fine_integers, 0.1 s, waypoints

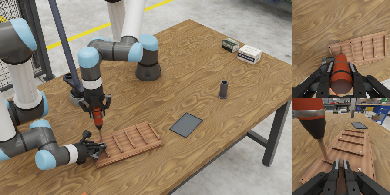R 382 -130 41, -6 90 -43, 100 7 0, 10. L 339 -98 191, 0 1 -100, 50 87 1, 38. Camera 1312 -627 1140, -60 49 -63, 65 76 -2
38233,-12970,4145,-14656,-15732,-9243,971,33929,-9795,19113,8064,30341,114,3754

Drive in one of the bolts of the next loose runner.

38199,-12929,3834,-14638,-15808,-9096,1009,33948,-9783,18809,8051,30286,197,0
